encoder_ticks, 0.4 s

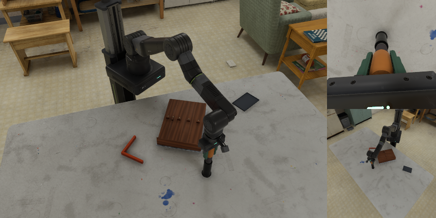R joints 12 73 32 0 75 3, 764 -213 167, -1 0 -100, -26 -97 0, 37. Torso joints 543. Base. Camera 1118 -838 1172, -50 49 -71, 72 69 -3
2181,2879,2416,2047,2897,2085,37,543,0,0,2048

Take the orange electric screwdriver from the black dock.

2181,2870,2418,2048,2902,2084,0,543,0,0,2048
